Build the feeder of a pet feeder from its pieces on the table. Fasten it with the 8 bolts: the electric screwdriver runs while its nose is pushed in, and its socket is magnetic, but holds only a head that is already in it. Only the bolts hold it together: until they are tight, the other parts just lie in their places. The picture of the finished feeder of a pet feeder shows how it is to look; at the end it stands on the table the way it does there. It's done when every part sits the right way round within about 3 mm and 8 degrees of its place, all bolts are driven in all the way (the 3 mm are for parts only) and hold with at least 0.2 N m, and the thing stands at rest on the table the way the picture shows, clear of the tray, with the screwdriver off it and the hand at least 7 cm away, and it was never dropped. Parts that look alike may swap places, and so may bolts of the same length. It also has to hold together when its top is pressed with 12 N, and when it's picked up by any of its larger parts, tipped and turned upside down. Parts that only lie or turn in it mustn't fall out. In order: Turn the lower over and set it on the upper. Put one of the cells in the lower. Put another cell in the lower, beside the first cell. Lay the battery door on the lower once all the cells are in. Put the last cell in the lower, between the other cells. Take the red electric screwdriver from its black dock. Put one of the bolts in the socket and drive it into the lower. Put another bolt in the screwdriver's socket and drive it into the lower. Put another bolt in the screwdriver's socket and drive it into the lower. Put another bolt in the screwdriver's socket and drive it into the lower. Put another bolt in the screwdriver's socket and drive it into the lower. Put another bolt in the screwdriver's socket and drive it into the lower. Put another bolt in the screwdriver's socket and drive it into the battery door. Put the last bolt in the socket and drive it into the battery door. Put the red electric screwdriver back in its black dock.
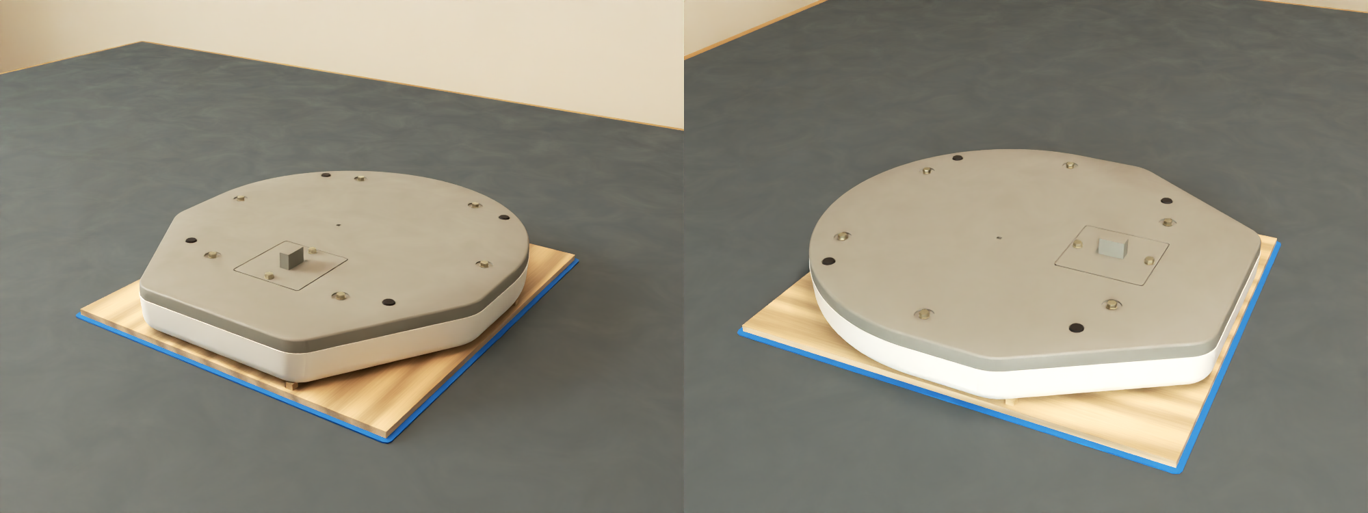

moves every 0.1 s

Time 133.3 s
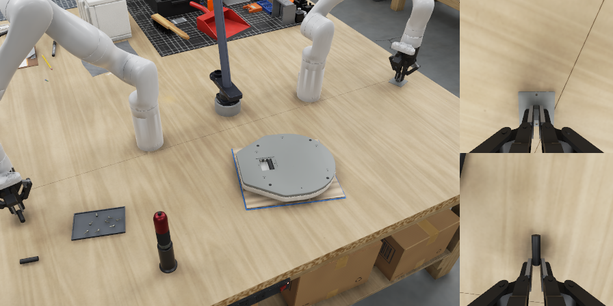C542 R344734455500600500417500444012e388593478 L675738631499600500428499569007e636592645

R521469504501502500500
R536478509502503501500e537480508
R549490513503503500500
R551495515503504501500
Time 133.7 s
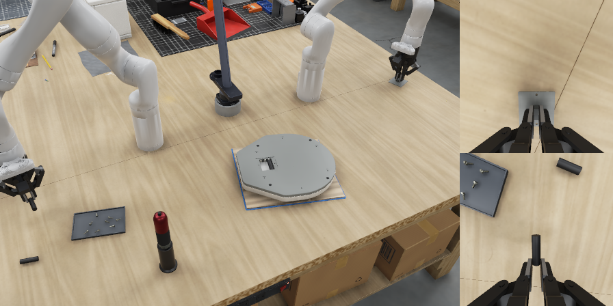C542 R358725458500600501416500446012e402584482 L675738631499600500428499569007e636592645

R551497515503504500500
R551498514503503500500
R551497513503504501500
R551497513504504501500
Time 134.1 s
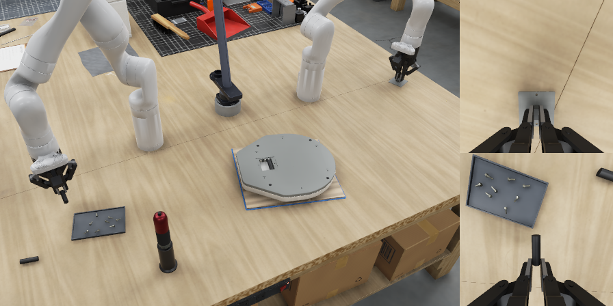C542 R379723464499600505413502451012e416579486 L675738631499600500428499569007e636592645

R551496512503503500500
R552496514503503500500
R552496514503504500500
R551498514503504500500e533495513
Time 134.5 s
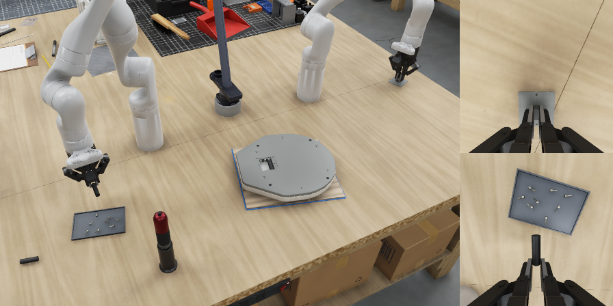C542 R401722469499600510410503456012e430575492 L675738631499600500428499569007e636592645

R550498513503503500500
R550498514503503501500
R550497514503504501500
R549497513502504500500
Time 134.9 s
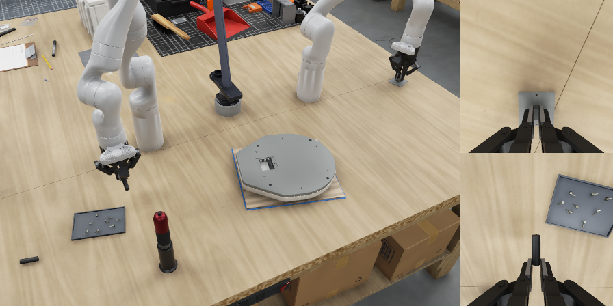C542 R422721475498599514408503461012e442573499 L675738631499600500428499569007e636592645

R550497513502503500500
R551497514503503500500
R551497514503504500500
R550497513503504500500
